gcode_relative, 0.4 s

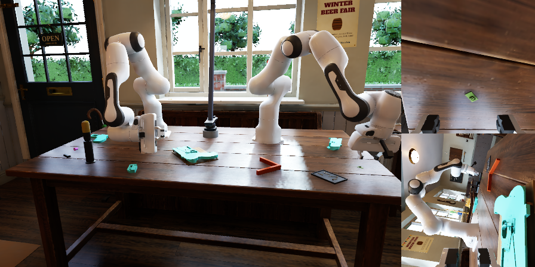R 449 -162 132, 1 100 3, 19 3 -98, 19. L 467 770 62, -18 -14 -97, 24 -97 9, 59. Camera 1712 312 474, -95 -21 -25, -21 98 -2

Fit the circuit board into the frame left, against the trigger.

T2 G91 G1 X-3.7 Y-1.3 Z-1.7 A-2.1 B-4.4 C-22.5 S62.4
